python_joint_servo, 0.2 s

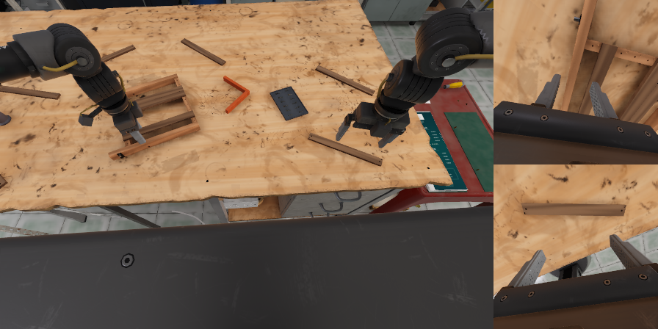R joints 103 53 -119 123 -70 -3 -7, 420 -350 132, 0 0 -100, -26 -97 0, 110. L joints 84 41 -101 94 -76 -5 74, 523 317 75, 0 0 -100, 93 36 0, 51. Torso joints 731. Base. Camera 112 -4 646, 44 -3 -90, -6 -100 0
right.servo_j([1.794, 0.924, -2.071, 2.152, -1.227, -0.060, -0.127])
right.gripper.move(0.110)
left.servo_j([1.473, 0.716, -1.762, 1.645, -1.322, -0.093, 1.291])
left.gripper.move(0.051)
torso.move(0.731)
base.move(0.000, 0.000, 0.000)

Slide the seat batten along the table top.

right.servo_j([1.800, 0.925, -2.069, 2.155, -1.231, -0.054, -0.124])
left.servo_j([1.467, 0.705, -1.819, 1.640, -1.261, -0.102, 1.296])
left.gripper.move(0.033)
torso.move(0.729)
